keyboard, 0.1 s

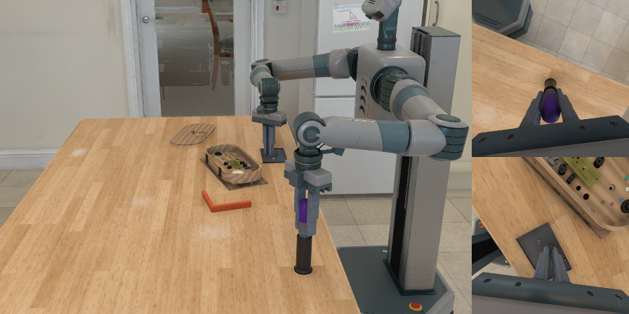R 122 779 2064, 1 100 1, -83 0 55, 9. L 169 677 1254, 0 100 0, 53 0 -85, 34. Base. Camera 1562, 0 36 93, 100 1 0

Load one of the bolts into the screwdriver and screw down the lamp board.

L> x34
